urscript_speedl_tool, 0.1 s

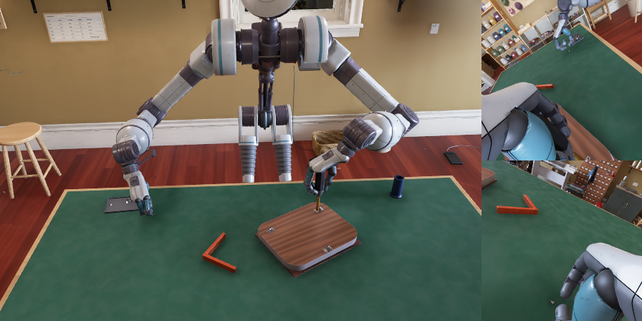R -387 1014 1246, 18 98 4, 18 1 -98, 3, tips 24 41 133, 27 75 135, 9 54 92. L 267 883 1201, 0 100 0, 98 0 20, 21, tips 24 -38 153, 34 -78 154, 8 -80 154. Base. Camera 1795, -1 53 85, 100 3 0

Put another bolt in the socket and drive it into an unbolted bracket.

speedl(in_tool([-0.006, -0.006, -0.008, 0.05, 0.06, -0.07]), a=5) # right
rq_move(249) # right
set_thumb([0.000, 0.000, 0.000]) # right
set_index([0.000, 0.000, 0.000]) # right
set_middle([0.000, 0.000, 0.000]) # right
speedl(in_tool([0.000, 0.000, 0.000, 0.00, 0.00, 0.00]), a=5) # left
rq_move(242) # left
set_thumb([0.000, 0.000, 0.000]) # left
set_index([0.000, 0.000, 0.000]) # left
set_middle([0.000, 0.000, 0.000]) # left
set_base([0.000, 0.000, 0.00])
